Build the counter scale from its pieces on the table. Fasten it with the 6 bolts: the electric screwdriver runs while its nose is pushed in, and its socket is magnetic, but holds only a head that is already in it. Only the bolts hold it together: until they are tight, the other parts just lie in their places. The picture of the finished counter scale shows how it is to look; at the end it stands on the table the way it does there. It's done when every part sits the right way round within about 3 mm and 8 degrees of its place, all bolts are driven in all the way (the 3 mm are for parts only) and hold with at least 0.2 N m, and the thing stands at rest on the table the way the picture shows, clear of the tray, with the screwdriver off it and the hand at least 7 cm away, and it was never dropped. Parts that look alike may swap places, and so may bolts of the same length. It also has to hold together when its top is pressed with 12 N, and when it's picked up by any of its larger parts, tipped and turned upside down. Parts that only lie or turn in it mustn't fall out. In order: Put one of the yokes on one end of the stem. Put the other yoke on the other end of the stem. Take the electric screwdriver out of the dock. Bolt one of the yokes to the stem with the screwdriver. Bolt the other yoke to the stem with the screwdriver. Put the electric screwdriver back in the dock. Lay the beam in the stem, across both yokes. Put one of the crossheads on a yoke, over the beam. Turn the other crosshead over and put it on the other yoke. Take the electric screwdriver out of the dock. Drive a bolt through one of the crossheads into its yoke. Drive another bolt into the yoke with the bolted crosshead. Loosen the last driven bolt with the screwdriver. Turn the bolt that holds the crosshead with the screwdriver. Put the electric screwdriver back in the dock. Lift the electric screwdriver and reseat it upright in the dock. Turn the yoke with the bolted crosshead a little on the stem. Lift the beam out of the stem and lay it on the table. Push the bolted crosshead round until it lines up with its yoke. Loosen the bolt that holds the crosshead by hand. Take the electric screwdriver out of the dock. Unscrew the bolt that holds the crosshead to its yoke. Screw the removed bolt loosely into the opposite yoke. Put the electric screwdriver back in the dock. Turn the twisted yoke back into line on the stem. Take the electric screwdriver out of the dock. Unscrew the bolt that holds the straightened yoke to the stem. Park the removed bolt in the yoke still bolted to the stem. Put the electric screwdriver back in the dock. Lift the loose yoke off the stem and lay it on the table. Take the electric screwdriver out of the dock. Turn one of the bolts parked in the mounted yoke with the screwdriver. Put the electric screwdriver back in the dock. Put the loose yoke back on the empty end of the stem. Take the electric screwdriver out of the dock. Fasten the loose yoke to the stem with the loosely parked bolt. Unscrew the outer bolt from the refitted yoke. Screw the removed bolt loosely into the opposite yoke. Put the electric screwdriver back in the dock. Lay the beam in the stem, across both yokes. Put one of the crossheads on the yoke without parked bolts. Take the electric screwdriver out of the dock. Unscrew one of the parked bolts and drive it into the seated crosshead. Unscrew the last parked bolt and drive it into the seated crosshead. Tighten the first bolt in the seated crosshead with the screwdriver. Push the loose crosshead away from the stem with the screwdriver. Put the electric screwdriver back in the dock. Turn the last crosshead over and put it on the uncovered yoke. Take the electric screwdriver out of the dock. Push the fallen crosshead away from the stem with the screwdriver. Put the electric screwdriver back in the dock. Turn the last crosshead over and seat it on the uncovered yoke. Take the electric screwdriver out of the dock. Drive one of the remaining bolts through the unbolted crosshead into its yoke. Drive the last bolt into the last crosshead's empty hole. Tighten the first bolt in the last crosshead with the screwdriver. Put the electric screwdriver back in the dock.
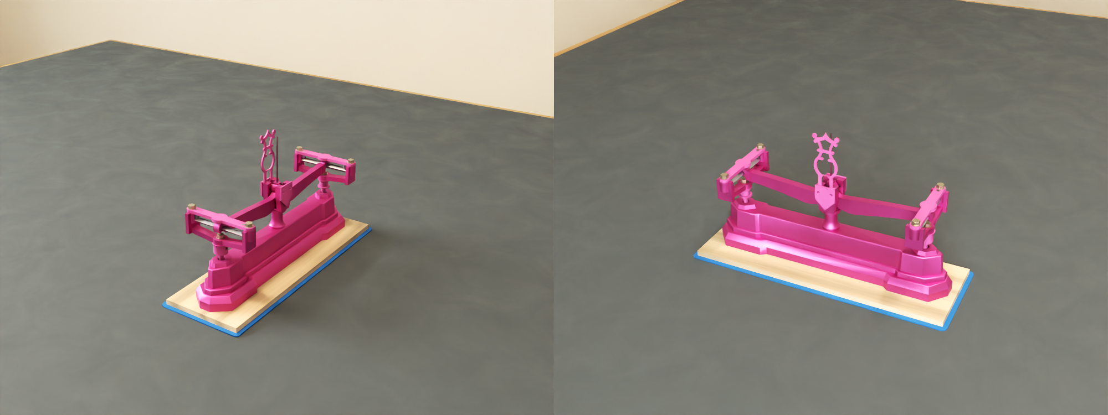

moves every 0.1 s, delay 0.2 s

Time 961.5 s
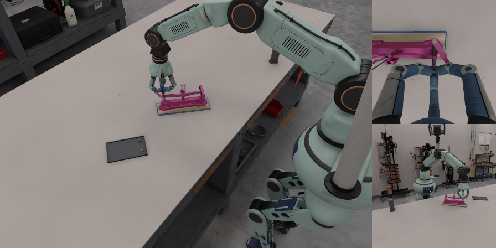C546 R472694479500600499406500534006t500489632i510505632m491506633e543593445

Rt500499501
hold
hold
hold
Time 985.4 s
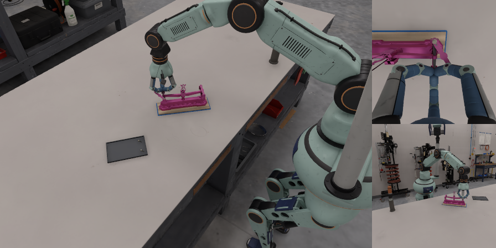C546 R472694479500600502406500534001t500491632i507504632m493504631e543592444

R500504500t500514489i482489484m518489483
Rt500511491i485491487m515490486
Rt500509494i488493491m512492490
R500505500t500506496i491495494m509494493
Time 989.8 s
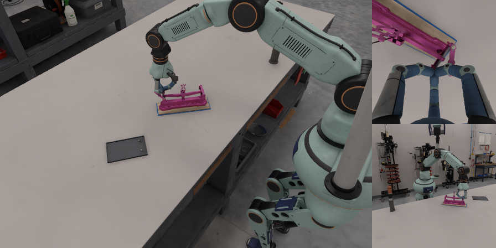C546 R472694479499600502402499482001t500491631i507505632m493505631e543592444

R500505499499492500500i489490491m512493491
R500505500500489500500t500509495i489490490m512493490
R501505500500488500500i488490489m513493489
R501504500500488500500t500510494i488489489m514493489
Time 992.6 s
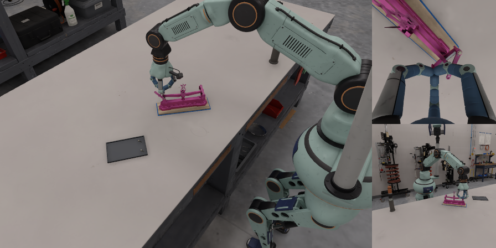C546 R472694479498600501410499457001t500492631i509503632m494505631e543592444

Rm503496497
hold
hold
Rm503496498
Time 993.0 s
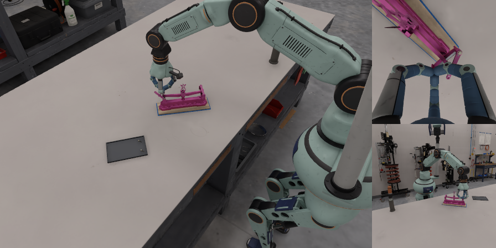C546 R472694479498600501410499457001t500492631i508503632m493505631e543592444

hold
Ri494500497
hold
Rt500501501
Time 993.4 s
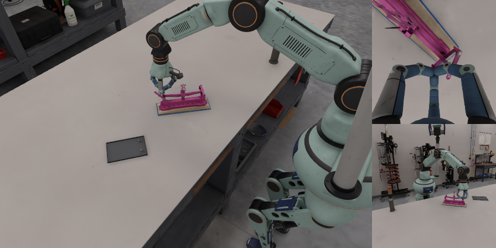C546 R472694479498600501410499457001t500491631i508503632m493504631e543592444

hold
hold
hold
Ri493501497
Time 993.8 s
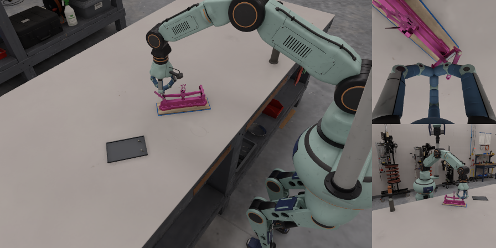C546 R472694479498600501410499457001t500492631i508503632m493504631e543592444

hold
hold
hold
Ri494499497
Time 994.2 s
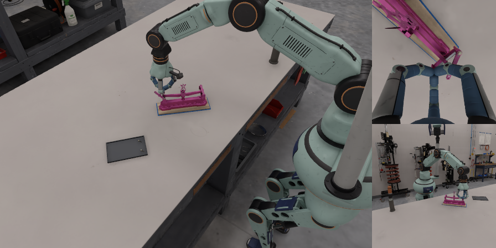C546 R472694479498600501410499457001t500491631i508504632m493504631e543592444

Ri496498497m503497498
R500503500t500501500i499499499m501499499
R500502500t500499500i501500500m499501500
R500501500t500496500i503501500m497502500
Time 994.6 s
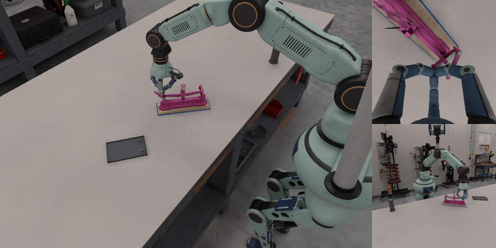C546 R472694479498600501410499457001t500491631i507506632m493504631e543592444

R500499500t500501500i497497498m503499499
R500498500t500503499i496496497m504498498
R500497500
R500495500t500501500i498499499m502499499
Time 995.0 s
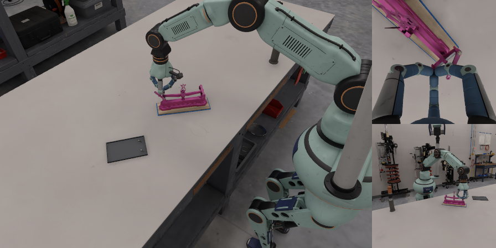C546 R472694479499600501410499457002t500491631i507505631m493504631e543592444

R500491500t500496501i503502500m496502501
R500486500t500492501i508504501m492504502
R500481501i506504501m493504502
R500476500t500492501i508505501m492505501
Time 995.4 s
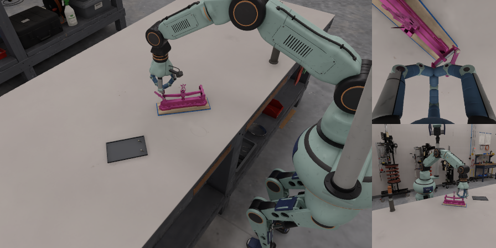C546 R472691479499600501410499457004t500489632i508505631m492505631e544589444

R499473499
R498471499t500493500i507504500m493504500
R499472499m496502500
R500475499t500494500i506503500m495503500
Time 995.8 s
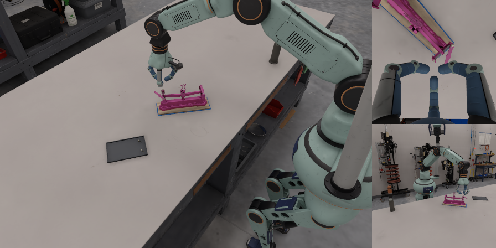C546 R472680479499600501410499457024t500480633i517510632m483510633e546584443

R501479500m496502500
R500484500t500497500
R500491500m498501500
R500496500t500499500
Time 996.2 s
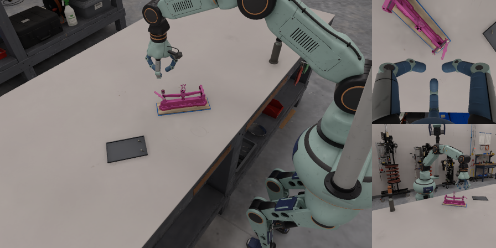C546 R472670478498600501410499457036t500474633i523513632m478513633e548581442

hold
hold
hold
hold
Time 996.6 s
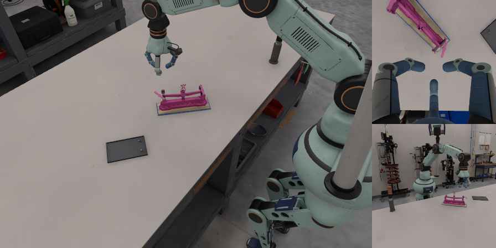C546 R472668478499600501410499457039t500472633i524514632m476514633e548580442

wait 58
Rt500496504i504503504m496502504
Rt500483512i517510513m483510513
Rt500462515i534520515m467519515
Rt500459510i538522509m462522509
Rt500469502i526515502m474515502
Rt500482498i515509498m484509498
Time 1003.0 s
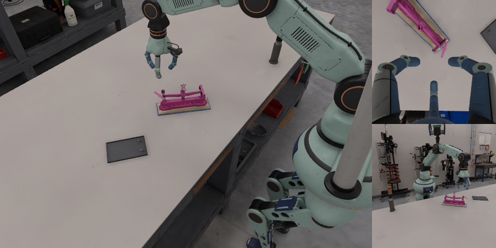C546 R472668478499600501410499457097t500444648i549528648m451528648e548580442

Rt500491498m493504498
Ri504502499
hold
hold
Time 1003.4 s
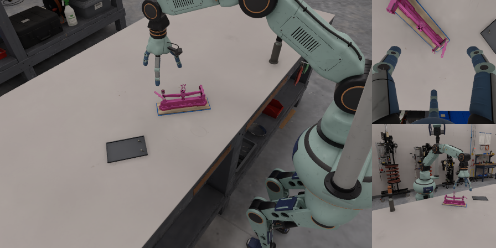C546 R472668478499600501410499457142t500419647i570541647m430540647e548580442

hold
Rt500501500i499499500m501500500
R501499501502499499500t500512500i489494500m510494500
R504498503504497497500m510494500
R510497505508494493500t500510499i491495499m509495499
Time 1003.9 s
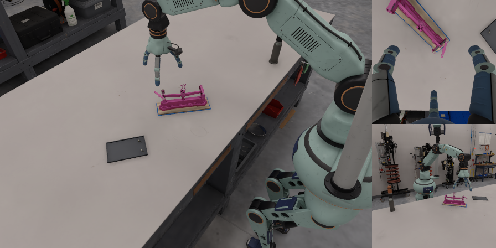C546 R472668479499600501410500457142t500419647i570540647m430540647e548580441

R517496508513492489500t500507499i491495499m509495499
R527496514516491486500t500506500i490494500m510494500
R536497519516491483500t500506500i489494500m511494500
R542498523515493482500t500506500i489494500m511494500
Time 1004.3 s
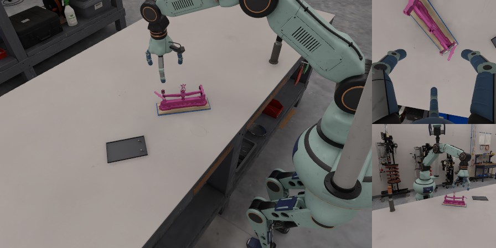C546 R478666482510598516415517449114t500434646i556532646m444532646e549578438

R544499525514495483500t500507500i490494500m511494500
R547500526512496483500t500508500i490494500m511494500
R549500525510496483500t500509500i491494500m510494500
R550500525509497483500t500509500i496497500m504497500
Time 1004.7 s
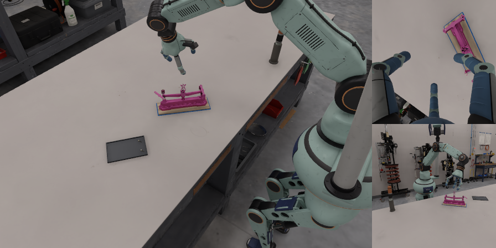C546 R495665492528589536427545448092t500441647i544526646m456526646e551575438

R550501526509498484500t500509500i496498500m503498500
R548502526508499485500t500507500i499500500m501500500
R547503526507499485500t500508499i487493497m513493497
R546504526506499484500t500519496i474485491m526485491
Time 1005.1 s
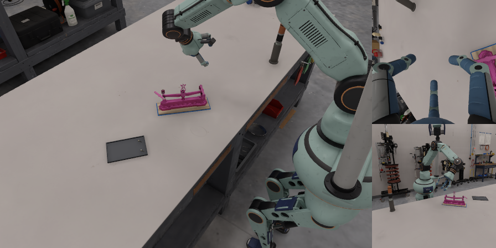C546 R519665505547572551445569453071t500453647i536521647m464521647e555572441

R546504526505499484500t500527492i467481484m533481484
R547504526505499485500t500498501i511506503m489506503
R548505525505500486500t500487504
R548506525504499486500i523513508
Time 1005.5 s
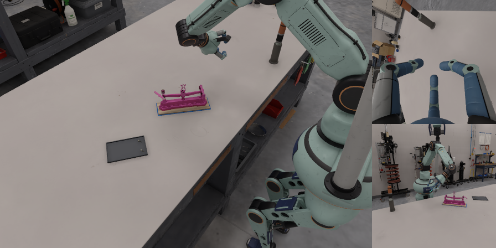C546 R540666517561555557463583459014t500476641i509505636m491505636e557574447

R547505525504499485500
R547504525504499485500
R548506525503498485500
R547506525502497486500
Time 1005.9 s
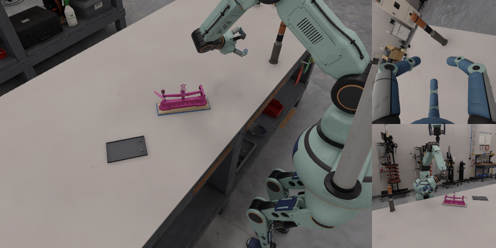C546 R561667528570537561483592464063t500460647i534519646m466520646e560578455

R548507525502496485500
R547508524502494484500
R545509522500492483500
R541509519499490483500
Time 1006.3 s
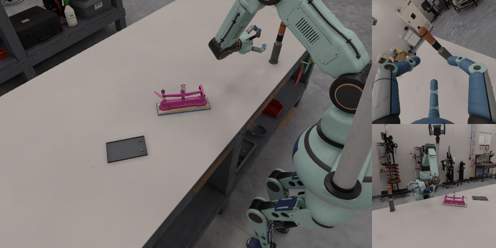C546 R579669538573521565502594466064t500460647i534520646m466520646e563582463

R533509516499488485500
R523508512499489488500
R514507507499491491500
R506504503499494495500
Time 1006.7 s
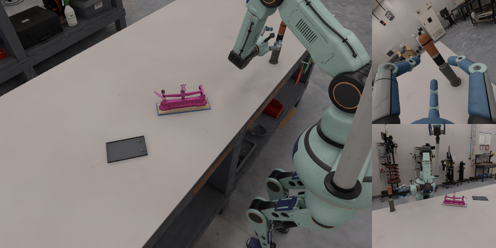C546 R596673547566505575530590468064t500460647i534520646m466520646e569588473

R502502501
hold
R500500500
hold
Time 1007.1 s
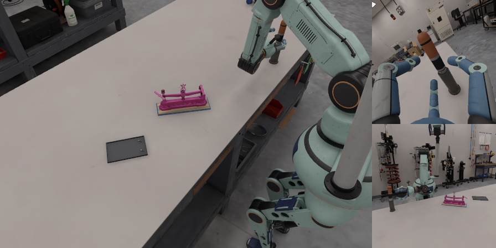C546 R600674550559500580540587470064t500460647i534520646m466520646e572591476

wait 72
R500500501
R501500503501500500500
R503500506502500500500
R506500510503500499500
R508499513504500499500
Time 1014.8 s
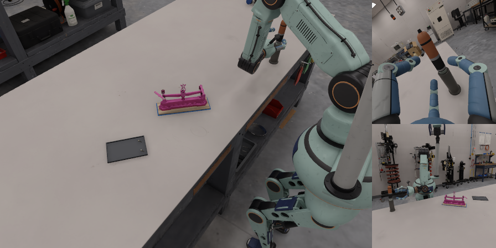C546 R600674551559500580540587471064t500460647i534520646m466520646e572592477

R509499514504500500500
R508500513504500500500
R507500511
R506500509
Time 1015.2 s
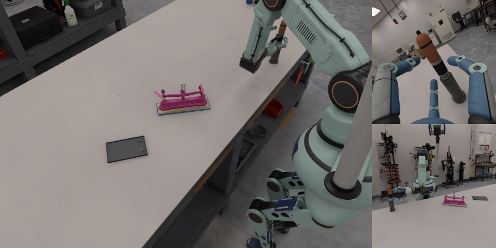C546 R603674555560495580540588475064t500460647i534520646m466520646e574594480

R506500508
R506500507
R504500506
R502500505
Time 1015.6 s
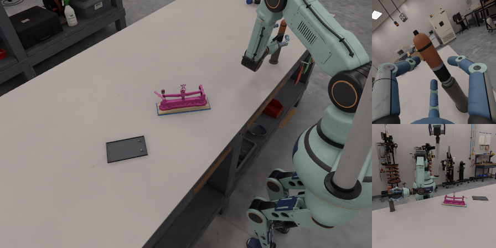C546 R606674560560494580540588477064t500460647i534520646m466520646e577596482

hold
hold
hold
R500500500
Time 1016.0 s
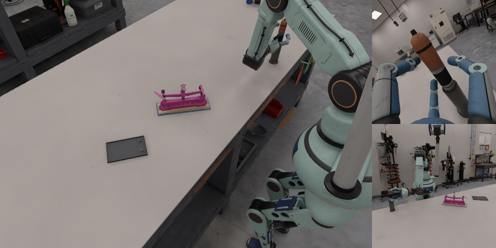C546 R607674562560494580540588477064t500460647i534520646m466520646e578596483

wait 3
Rt500501500i499500500m501500500
Rt500504499i496498499m505497499
Rt500515497i482490495m518490495
Rt500526491i469482486m531482486
Rt500528488i467481482m532481482
Rt500514495i480488491m517491492
Rt500505499i487493496m505501500
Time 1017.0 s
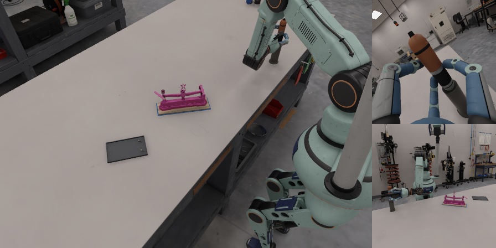C546 R608674562560494580540588477035t500473644i523513643m480511642e578596483

Rt500503500i488492496m503503501
Rt500505498i485491493m506502498
Rt500510496i480488490m511498495
Rt500517491i471483482m520493488
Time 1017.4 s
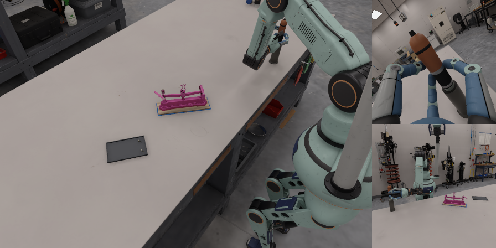C546 R608674562560494580541588477029t500477643i524514645m484504641e578596483

Rt500519490i469482481m521493487
Ri469482480m521493487
hold
hold
hold
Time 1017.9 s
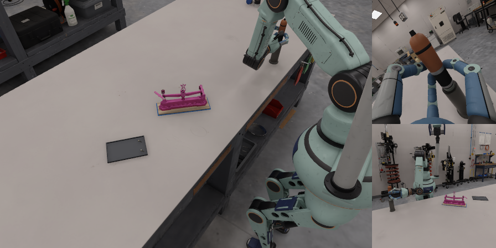C546 R608674562560494580541588477025t500479642i524514644m487502640e578596483

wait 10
R499500498
R498499498
R498497498
R498495498
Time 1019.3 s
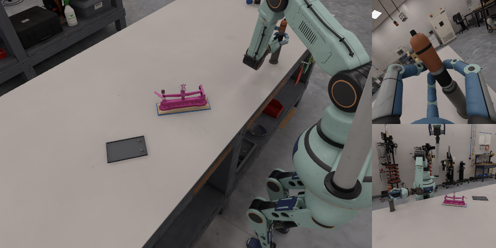C546 R608674562560494580541588476024t500480642i523515644m487501639e578596483

R498492498i469480479m518496489
R499490498t500514493i469478479m517497490
R499488499499500501500t500513493i469477478
R500487500m516498491
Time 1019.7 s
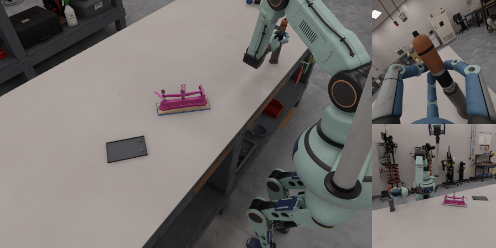C546 R607671562560494580541588477022t500482641i523517645m489500638e578594482

R501486500498500500500
R501484501498500500500
R501484501498500501500t500512494i470476478m515500493
R501486501498500501500i469477478
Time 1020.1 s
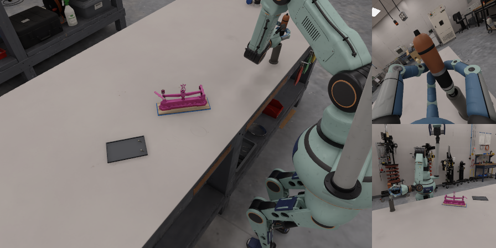C546 R608665562559496580541588474020t500484640i523516645m490499636e580587479

R500487501498500500500t500510495i469477477m515501494
R500489500498500500500m515502494
R501491500
R501494500499501500500
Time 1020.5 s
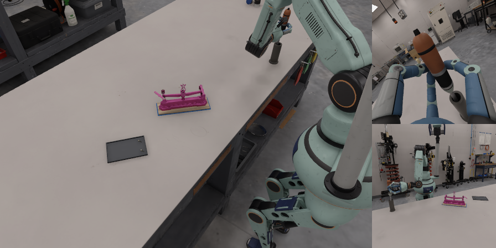C546 R608660562559499581540587471020t500484640i523516645m490498637e581583477

Rm515503494
Ri469476477
Rm515504494
hold
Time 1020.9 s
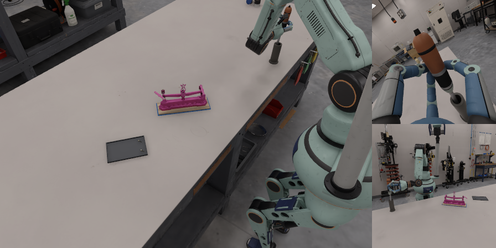C546 R608658562560500580540586470020t500484640i523516644m490498637e582580476

hold
Rm516505495
hold
Ri469476476
Rm516506494
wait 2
Ri469475476m516507495
Ri469475475
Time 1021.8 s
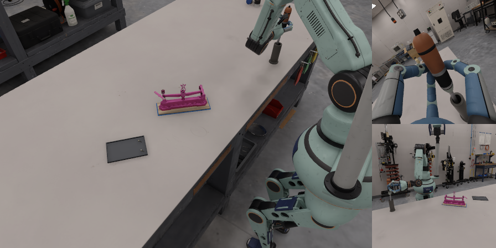C546 R608658562560500580540587470020t500484640i523516644m490498637e582580476

hold
Rt500509495
hold
Ri468475474m516508495
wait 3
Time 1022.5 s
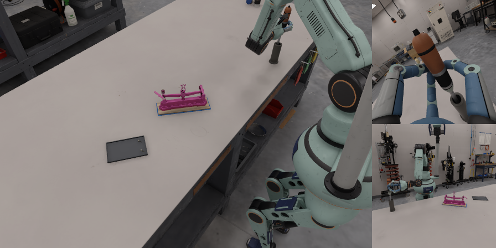C546 R608658562560500580540587470020t500484640i523516644m490499637e582580476

Rm516509495
Ri467475473
Rt500509496
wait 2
Rm516510496
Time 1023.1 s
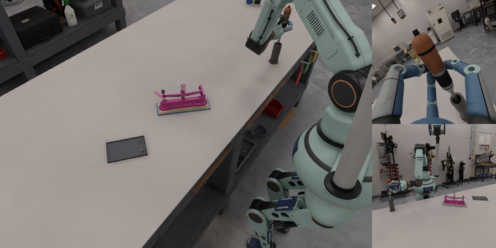C546 R608658562560500580540587470020t500484640i523516644m490499637e582580476

Ri467474473
hold
Ri468474473m517510495
hold
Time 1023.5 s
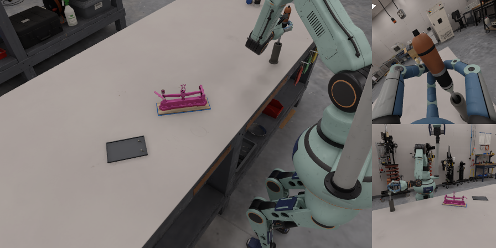C546 R608658562560500580540587470020t500484641i523516644m490499638e582580476

Rt500508495i468475473
Ri468475474
Rm516510495
Rt500508496i468475473m516511495
